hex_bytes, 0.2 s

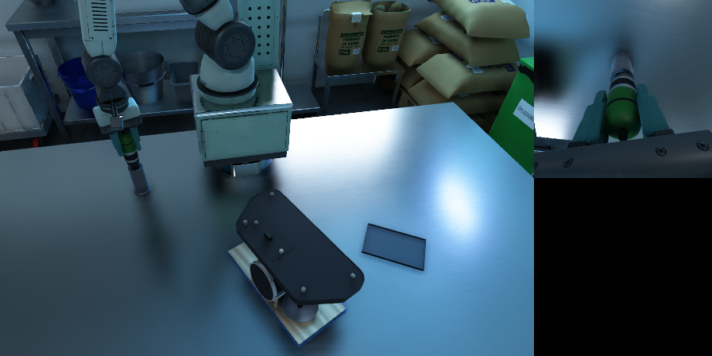R -348 597 729, 0 100 0, -85 0 -52, 35. Camera 1517, 1 69 72, 100 -2 0

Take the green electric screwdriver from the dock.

8077FF68E800800800B9C
